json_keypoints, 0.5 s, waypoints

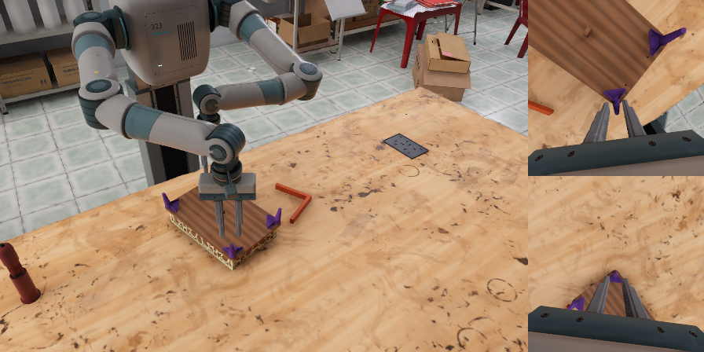R 785 -180 924, 0 -1 -100, -54 -84 1, 30. L 461 -63 855, -2 -1 -100, -53 -85 2, 30. Base. Camera 1458 -525 1684, -66 44 -62, 55 83 0
{"right": {"points": [784.9, -178.9, 1043.5, 798.9, -159.2, 923.3, 771.8, -201.5, 923.8]}, "left": {"points": [463.5, -62.1, 974.8, 447.8, -84.7, 855.3, 474.4, -41.9, 854.3]}, "base": [0.0, 0.0, 0.000]}

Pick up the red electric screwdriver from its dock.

{"right": {"points": [784.9, -178.8, 1043.5, 798.9, -159.4, 923.2, 771.9, -201.7, 923.7]}, "left": {"points": [463.7, -60.7, 1034.4, 448.0, -83.3, 915.0, 474.6, -40.5, 914.0]}}
